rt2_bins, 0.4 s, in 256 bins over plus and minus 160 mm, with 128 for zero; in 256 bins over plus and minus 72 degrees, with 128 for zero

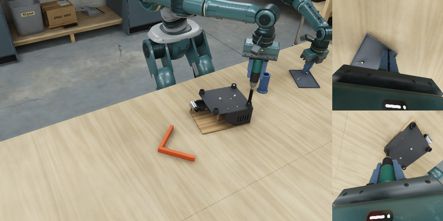R 629 -121 220, 0 0 -100, -72 -70 0, 30. L 497 376 17, -20 3 -98, 16 99 0, 3. Base. Camera 1260 -852 794, -67 40 -63, 51 86 0

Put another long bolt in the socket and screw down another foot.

0 127 127 122 128 128 128 255 128 128 128 128 128 128 255 128 128 128
